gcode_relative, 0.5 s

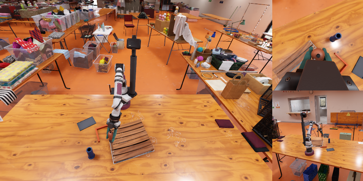R 413 322 199, 41 11 -91, 26 -97 0, 34. Camera 667 728 979, -61 -50 -62, -66 75 5

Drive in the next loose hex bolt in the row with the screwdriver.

G91 G1 X-0.6 Y-2.5 Z-0.6 A0.0 B0.0 C0.0 S0.2
